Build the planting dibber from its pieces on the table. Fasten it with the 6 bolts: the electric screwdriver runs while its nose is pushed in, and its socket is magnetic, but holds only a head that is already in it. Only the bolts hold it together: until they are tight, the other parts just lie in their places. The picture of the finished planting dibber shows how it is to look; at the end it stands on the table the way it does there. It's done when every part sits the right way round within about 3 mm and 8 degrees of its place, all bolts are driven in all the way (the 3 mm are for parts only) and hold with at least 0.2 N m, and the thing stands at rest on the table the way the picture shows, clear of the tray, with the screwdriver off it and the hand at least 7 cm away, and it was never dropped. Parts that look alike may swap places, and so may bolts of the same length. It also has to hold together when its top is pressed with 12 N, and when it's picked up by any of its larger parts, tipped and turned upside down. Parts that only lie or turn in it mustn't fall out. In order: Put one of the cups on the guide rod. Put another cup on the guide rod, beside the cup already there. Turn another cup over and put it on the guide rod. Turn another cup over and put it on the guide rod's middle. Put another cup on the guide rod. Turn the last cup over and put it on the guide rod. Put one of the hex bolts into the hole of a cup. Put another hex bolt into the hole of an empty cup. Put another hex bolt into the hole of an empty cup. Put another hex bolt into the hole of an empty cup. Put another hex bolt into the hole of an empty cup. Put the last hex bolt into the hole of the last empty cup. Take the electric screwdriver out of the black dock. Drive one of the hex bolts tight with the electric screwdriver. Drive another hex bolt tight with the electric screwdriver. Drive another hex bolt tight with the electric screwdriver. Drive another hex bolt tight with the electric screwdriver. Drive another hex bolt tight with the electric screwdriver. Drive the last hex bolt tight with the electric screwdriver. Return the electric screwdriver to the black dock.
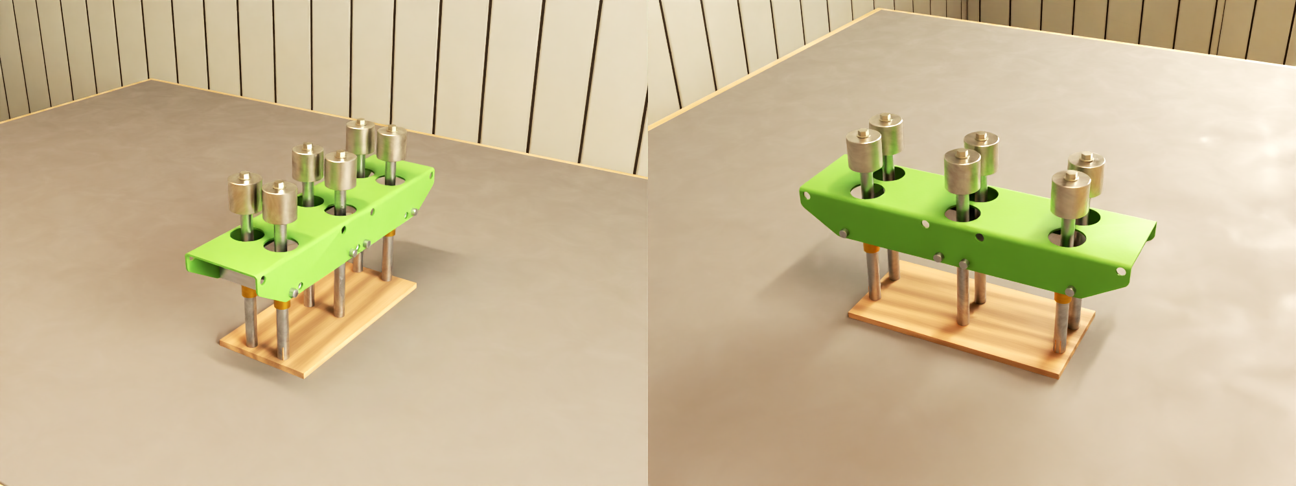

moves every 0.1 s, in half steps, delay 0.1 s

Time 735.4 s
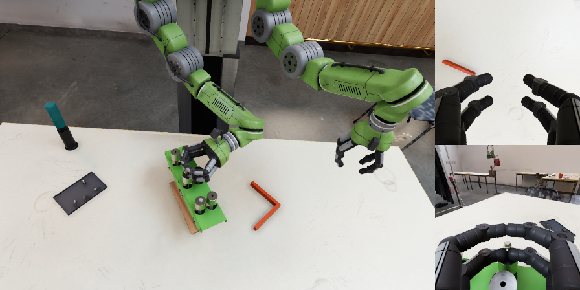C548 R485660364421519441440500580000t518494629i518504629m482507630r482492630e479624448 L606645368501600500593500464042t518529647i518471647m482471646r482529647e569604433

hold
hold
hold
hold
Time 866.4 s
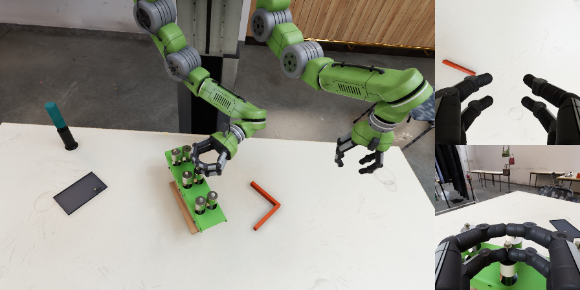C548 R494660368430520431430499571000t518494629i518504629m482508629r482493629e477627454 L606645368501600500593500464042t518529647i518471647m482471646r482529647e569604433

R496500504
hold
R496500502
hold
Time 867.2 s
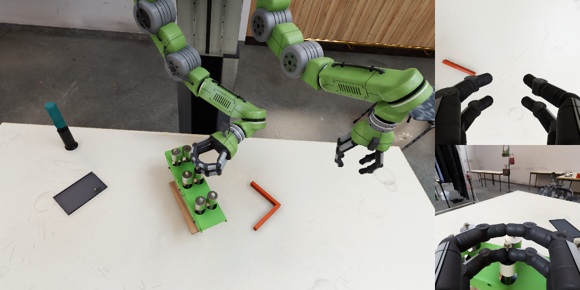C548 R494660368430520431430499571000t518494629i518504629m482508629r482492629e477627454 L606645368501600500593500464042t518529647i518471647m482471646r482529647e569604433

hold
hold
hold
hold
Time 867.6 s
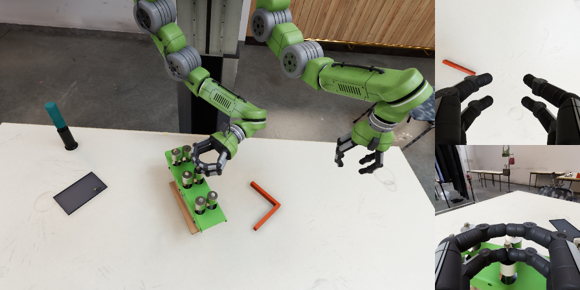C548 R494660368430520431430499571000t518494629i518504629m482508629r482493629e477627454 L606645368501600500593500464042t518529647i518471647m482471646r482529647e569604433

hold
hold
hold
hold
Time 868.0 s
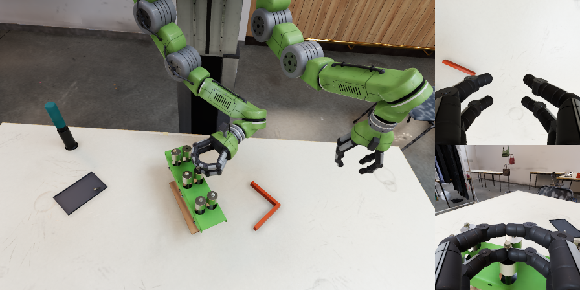C548 R494660368430520431430499571000t518494629i518504629m482508629r482493629e477627454 L606645368501600500593500464042t518529647i518471647m482471646r482529647e569604433

hold
hold
hold
hold
hold
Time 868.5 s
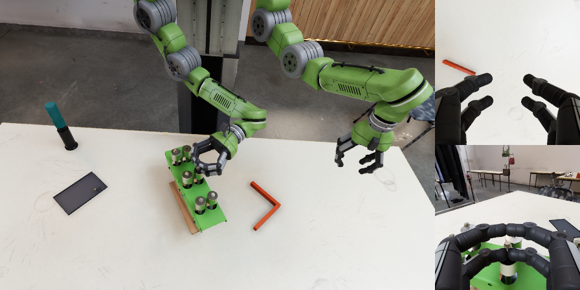C548 R494660368430520431430499571000t518494629i518504629m482508629r482493629e477627454 L606645368501600500593500464042t518529647i518471647m482471646r482529647e569604433

hold
hold
hold
hold
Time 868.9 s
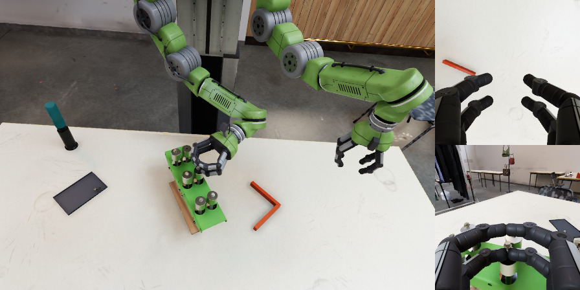C548 R494660368430520431430499571000t518494629i518504629m482508629r482493629e477627454 L606645368501600500593500464042t518529647i518471647m482471646r482529647e569604433

hold
hold
hold
hold
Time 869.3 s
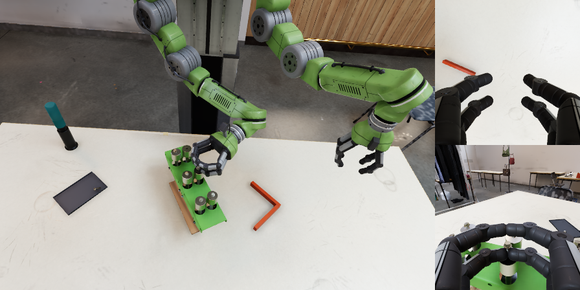C548 R494660368430520431430499571000t518494629i518504629m482508629r482493629e477627454 L606645368501600500593500464042t518529647i518471647m482471646r482529647e569604433

hold
hold
hold
hold
hold
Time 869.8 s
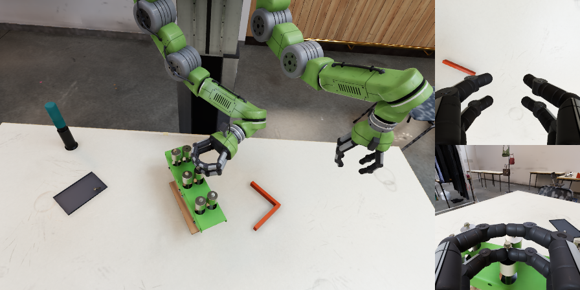C548 R494660368430520431430499571000t518494629i518504629m482508629r482493629e477627454 L606645368501600500593500464042t518529647i518471647m482471646r482529647e569604433

hold
hold
hold
hold
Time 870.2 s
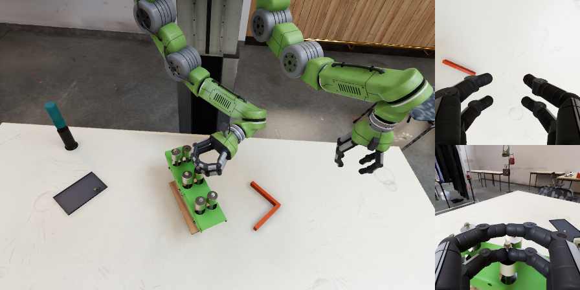C548 R494660368430520431430499571000t518494629i518504629m482508629r482493629e477627454 L606645368501600500593500464042t518529647i518471647m482471646r482529647e569604433

hold
hold
hold
hold
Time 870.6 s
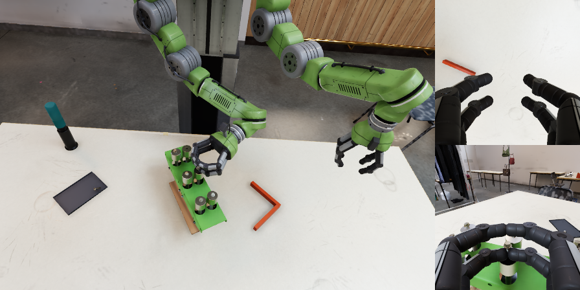C548 R494660368430520431430499571000t518494629i518504629m482508629r482493629e477627454 L606645368501600500593500464042t518529647i518471647m482471646r482529647e569604433

hold
hold
hold
hold
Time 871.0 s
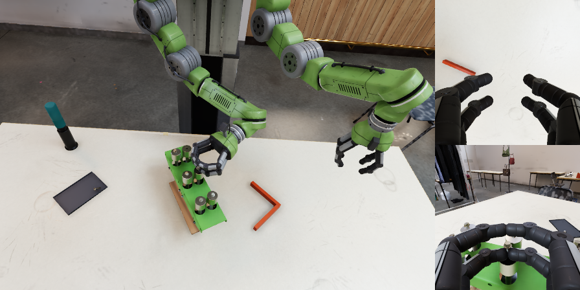C548 R494660368430520431430499571000t518494629i518504629m482508629r482493629e477627454 L606645368501600500593500464042t518529647i518471647m482471646r482529647e569604433

hold
hold
hold
hold
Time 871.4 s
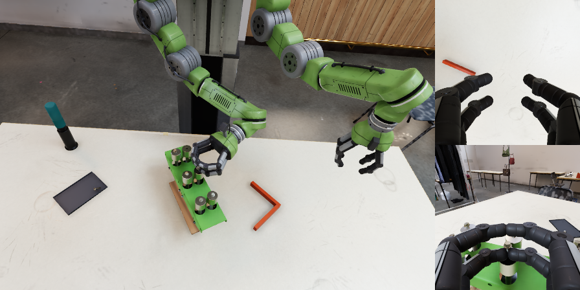C548 R494660368430520431430499571000t518494629i518504629m482508629r482493629e477627454 L606645368501600500593500464042t518529647i518471647m482471646r482529647e569604433

hold
hold
hold
hold
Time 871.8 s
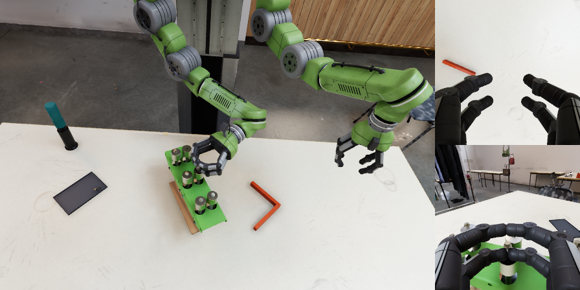C548 R494660368430520431430499571000t518494629i518504629m482508629r482493629e477627454 L606645368501600500593500464042t518529647i518471647m482471646r482529647e569604433

hold
hold
hold
hold
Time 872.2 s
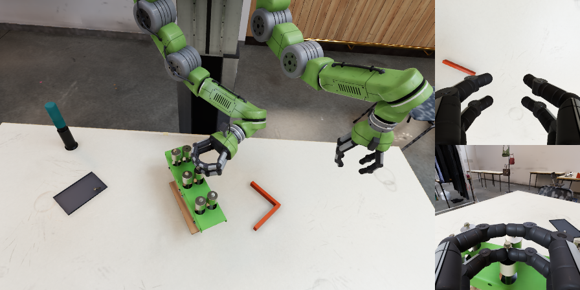C548 R494660368430520431430499571000t518494629i518504629m482508629r482493629e477627454 L606645368501600500593500464042t518529647i518471647m482471646r482529647e569604433

hold
hold
hold
hold
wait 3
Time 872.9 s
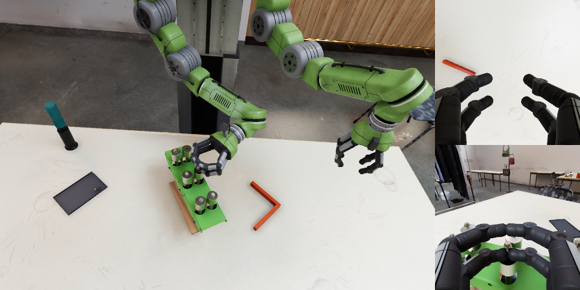C548 R494660368430520431430499571000t518494629i518504629m482508629r482493629e477627454 L606645368501600500593500464042t518529647i518471647m482471646r482529647e569604433

hold
hold
hold
hold
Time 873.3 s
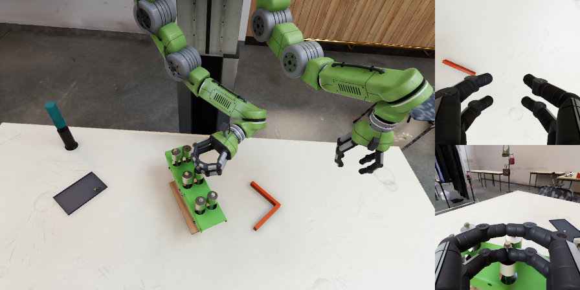C548 R494660368430520431430499571000t518494629i518504629m482508629r482493629e477627454 L606645368501600500593500464042t518529647i518471647m482471646r482529647e569604433

hold
hold
hold
hold
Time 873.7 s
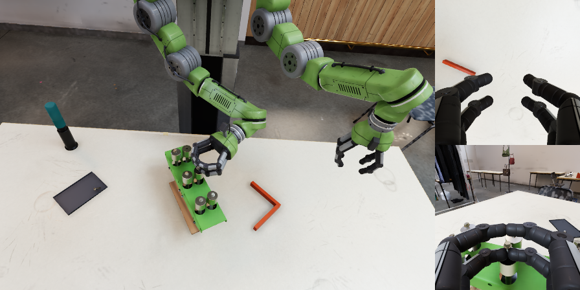C548 R494660368430520431430499571000t518494629i518504629m482508629r482493629e477627454 L606645368501600500593500464042t518529647i518471647m482471646r482529647e569604433

hold
hold
hold
hold
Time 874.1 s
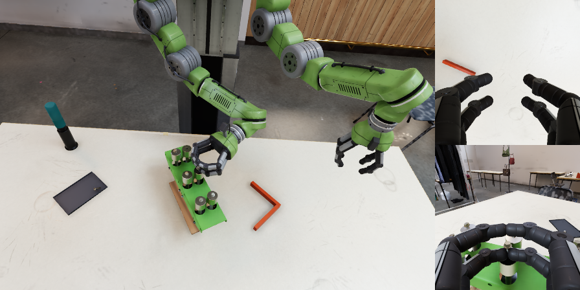C548 R494660368430520431430499571000t518494629i518504629m482508629r482493629e477627454 L606645368501600500593500464042t518529647i518471647m482471646r482529647e569604433

hold
hold
hold
hold
hold
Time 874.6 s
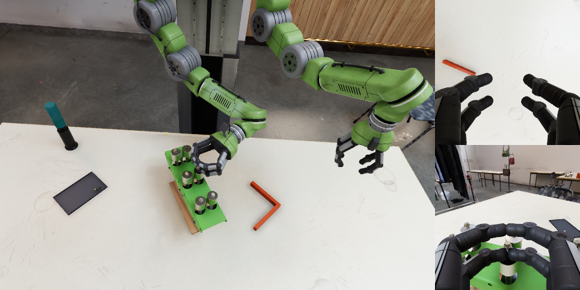C548 R494660368430520431430499571000t518494629i518504629m482508629r482493629e477627454 L606645368501600500593500464042t518529647i518471647m482471646r482529647e569604433

hold
hold
hold
hold
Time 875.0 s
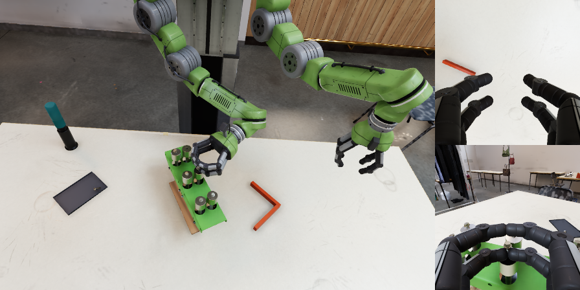C548 R494660368430520431430499571000t518494629i518504629m482508629r482493629e477627454 L606645368501600500593500464042t518529647i518471647m482471646r482529647e569604433

hold
hold
hold
hold
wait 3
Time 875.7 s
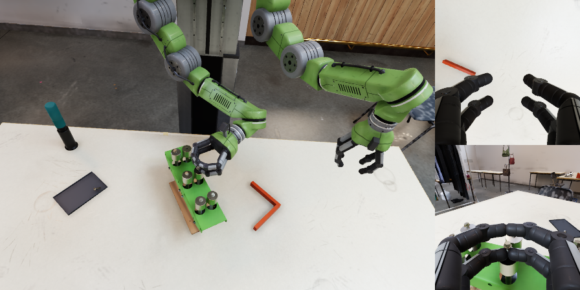C548 R494660368430520431430499571000t518494629i518504629m482508629r482492629e477627454 L606645368501600500593500464042t518529647i518471647m482471646r482529647e569604433

hold
hold
hold
hold
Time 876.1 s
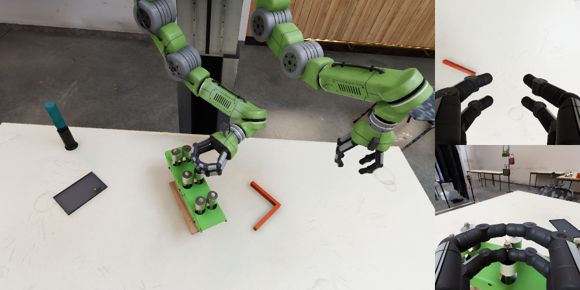C548 R494660368430520431430499571000t518494629i518504629m482508629r482493629e477627454 L606645368501600500593500464042t518529647i518471647m482471646r482529647e569604433

hold
hold
hold
hold
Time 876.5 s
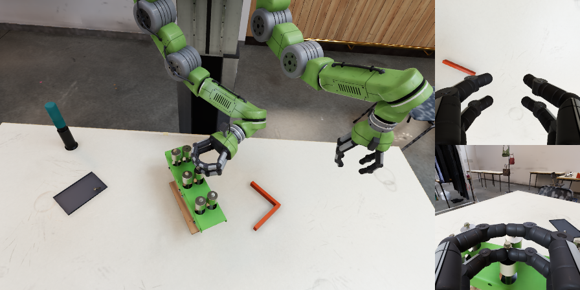C548 R494660368430520431430499571000t518494629i518504629m482508629r482492629e477627454 L606645368501600500593500464042t518529647i518471647m482471646r482529647e569604433

hold
hold
hold
hold
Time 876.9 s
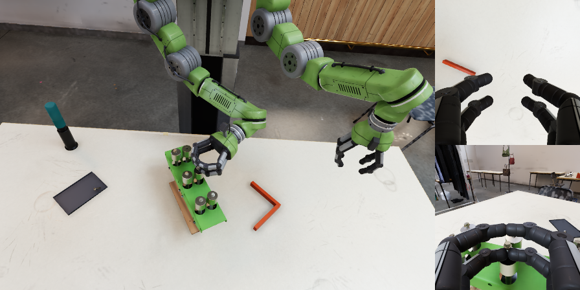C548 R494660368430520431430499571000t518494629i518504629m482508629r482493629e477627454 L606645368501600500593500464042t518529647i518471647m482471646r482529647e569604433

hold
hold
hold
hold
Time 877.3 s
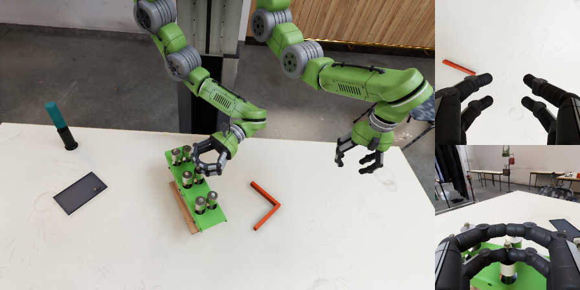C548 R494660368430520431430499571000t518494629i518504629m482508629r482492629e477627454 L606645368501600500593500464042t518529647i518471647m482471646r482529647e569604433

hold
hold
hold
hold
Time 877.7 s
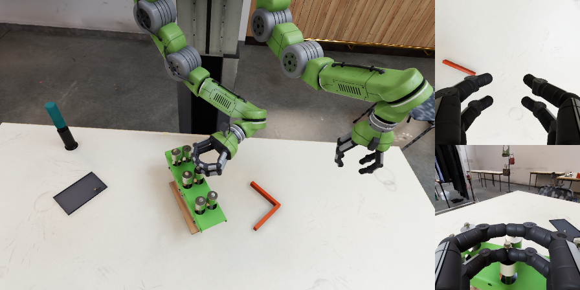C548 R494660368430520431430499571000t518494629i518504629m482508629r482492629e477627454 L606645368501600500593500464042t518529647i518471647m482471646r482529647e569604433

hold
hold
hold
hold
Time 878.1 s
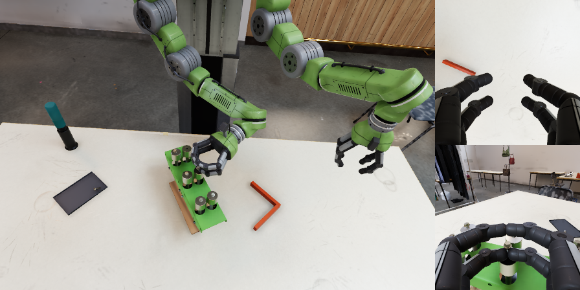C548 R494660368430520431430499571000t518494629i518504629m482508629r482492629e477627454 L606645368501600500593500464042t518529647i518471647m482471646r482529647e569604433

hold
hold
hold
hold
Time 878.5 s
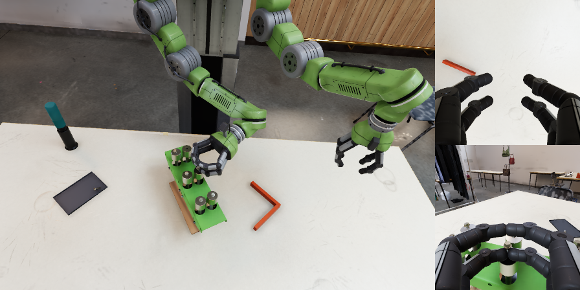C548 R494660368430520431430499571000t518494629i518504629m482508629r482492629e477627454 L606645368501600500593500464042t518529647i518471647m482471646r482529647e569604433

hold
hold
hold
hold
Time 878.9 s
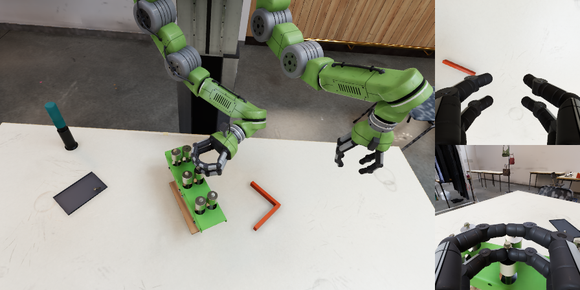C548 R494660368430520431430499571000t518494629i518504629m482508629r482492629e477627454 L606645368501600500593500464042t518529647i518471647m482471646r482529647e569604433

hold
hold
hold
hold
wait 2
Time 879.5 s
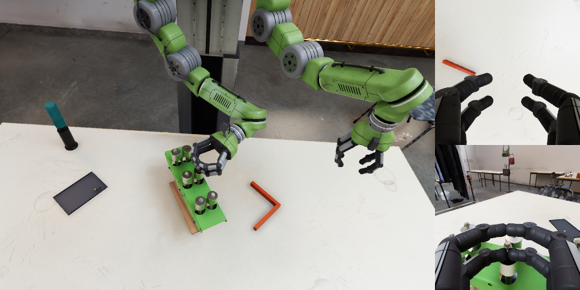C548 R494660368430520431430499571000t518494629i518504629m482508629r482492629e477627454 L606645368501600500593500464042t518529647i518471647m482471646r482529647e569604433

hold
hold
hold
hold
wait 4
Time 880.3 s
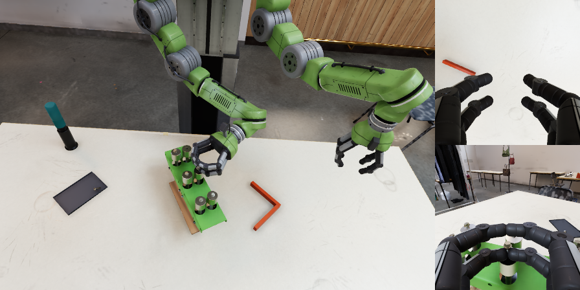C548 R494660368430520431430499571000t518494629i518504629m482508629r482492629e477627454 L606645368501600500593500464042t518529647i518471647m482471646r482529647e569604433

hold
hold
hold
hold
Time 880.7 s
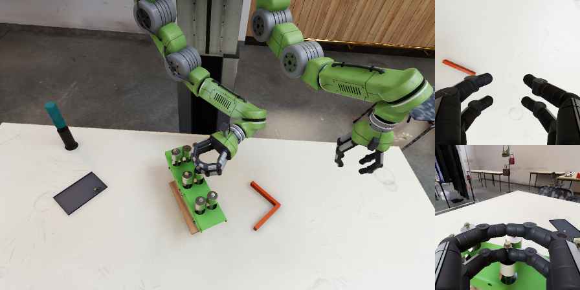C548 R494660368430520431430499571000t518494629i518504629m482508629r482492629e477627454 L606645368501600500593500464042t518529647i518471647m482471646r482529647e569604433

hold
hold
hold
hold
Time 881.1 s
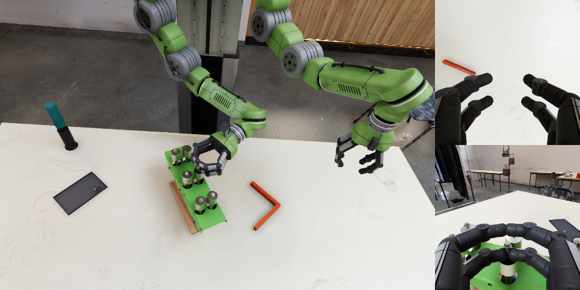C548 R494660368430520431430499571000t518494629i518504629m482508629r482492629e477627454 L606645368501600500593500464042t518529647i518471647m482471646r482529647e569604433

hold
hold
hold
hold
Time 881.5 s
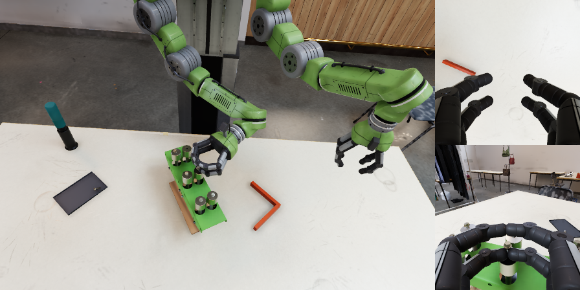C548 R494660368430520431430499571000t518494629i518504629m482508629r482492629e477627454 L606645368501600500593500464042t518529647i518471647m482471646r482529647e569604433

hold
hold
hold
hold
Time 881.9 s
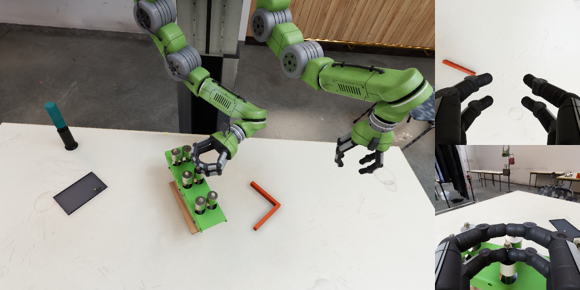C548 R494660368430520431430499571000t518494629i518504629m482508629r482492629e477627454 L606645368501600500593500464042t518529647i518471647m482471646r482529647e569604433

hold
hold
hold
hold
